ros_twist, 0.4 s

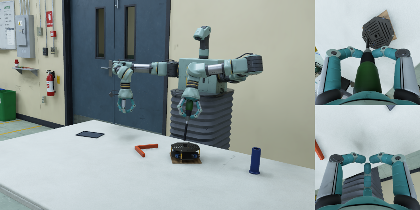R 441 -296 149, 0 1 -100, -87 -50 -1, 11, tips 0 -13 133, 12 7 132, -12 7 133. L 525 182 206, 34 7 -94, -75 -59 -31, 23, tips 0 19 131, 16 -11 132, -19 -8 133. Base. Camera 1805 903 538, -80 -57 -18, -58 81 3

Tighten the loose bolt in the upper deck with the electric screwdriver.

right_twist: {linear: {x: 0.000, y: 0.000, z: 0.000}, angular: {x: 0.00, y: 0.00, z: 0.00}}
right_gripper: {position: 0.011}
right_thumb: {thumb_x: 0.000, thumb_y: 0.000, thumb_z: 0.000}
right_index: {index_x: 0.000, index_y: 0.000, index_z: 0.000}
right_middle: {middle_x: 0.000, middle_y: 0.000, middle_z: 0.000}
left_twist: {linear: {x: -0.104, y: -0.032, z: -0.054}, angular: {x: -0.12, y: 0.58, z: -0.10}}
left_gripper: {position: 0.009}
left_thumb: {thumb_x: 0.000, thumb_y: 0.000, thumb_z: 0.000}
left_index: {index_x: 0.000, index_y: 0.000, index_z: 0.000}
left_middle: {middle_x: 0.000, middle_y: 0.000, middle_z: 0.000}
cmd_vel: {linear: {x: 0.000, y: 0.000}, angular: {z: 0.000}}
